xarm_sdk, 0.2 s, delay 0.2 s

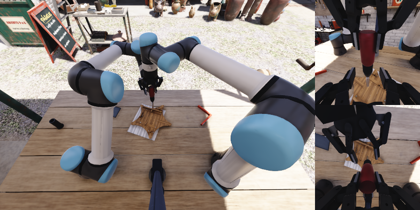R 414 30 328, -2 -1 -100, 5 -100 1, 34. L 453 40 264, -92 -25 -30, -26 97 -1, 57. Camera -87 -1 855, 59 0 -81, -1 -100 0
right.set_servo_cartesian([414.1, 30.5, 327.6, 179.4, 1.2, 2.9])
right.set_gripper_position(336)
left.set_servo_cartesian([453.1, 39.9, 263.8, -178.2, -72.6, -166.7])
left.set_gripper_position(563)

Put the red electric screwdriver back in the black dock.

right.set_servo_cartesian([414.1, 30.5, 328.6, 179.4, 1.1, 2.9])
right.set_gripper_position(0)
left.set_servo_cartesian([419.3, 31.4, 251.6, -177.1, -72.8, -167.7])
